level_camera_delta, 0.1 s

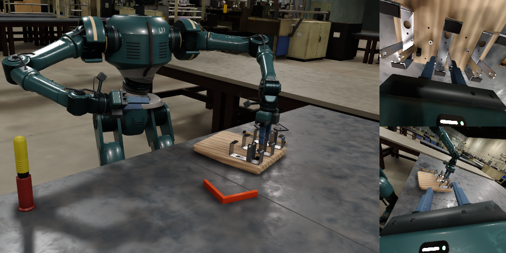R -141 331 1159, 85 11 51, 48 -57 -67, 49. L 322 503 1342, 0 100 0, 58 0 81, 36. Base. Camera 1353, 2 33 94, 100 -5 0

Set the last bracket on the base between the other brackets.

R500500500 L500501500501500499514 B500500500
